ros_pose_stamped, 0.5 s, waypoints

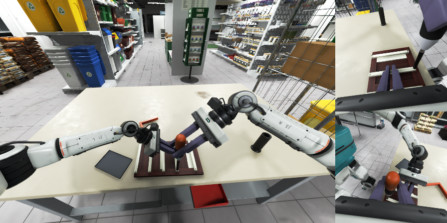R 385 -49 190, -13 75 -65, 98 18 0, 36. L 469 -68 38, -3 -74 -67, -100 3 0, 8. Base. Head -4 38. Camera 156 -6 539, 79 -6 -61, -7 -100 0
right_pose: {position: {x: 0.3852, y: -0.0491, z: 0.1896}, orientation: {x: -0.581, y: -0.697, z: -0.271, w: 0.322}}
right_gripper: {position: 0.0355}
left_pose: {position: {x: 0.4694, y: -0.0676, z: 0.0381}, orientation: {x: 0.635, y: -0.656, z: 0.282, w: 0.294}}
left_gripper: {position: 0.0080}
base: {forward: 0.0000, left: 0.0000, turn_left: 0.000}
head: {pan: -0.071, tilt: 0.662}

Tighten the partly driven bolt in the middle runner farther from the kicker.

right_pose: {position: {x: 0.3868, y: -0.0479, z: 0.1892}, orientation: {x: -0.582, y: -0.698, z: -0.268, w: 0.320}}
right_gripper: {position: 0.0257}
left_pose: {position: {x: 0.4694, y: -0.0677, z: 0.0370}, orientation: {x: 0.635, y: -0.656, z: 0.282, w: 0.294}}
left_gripper: {position: 0.0090}
base: {forward: 0.0000, left: -0.0001, turn_left: 0.000}
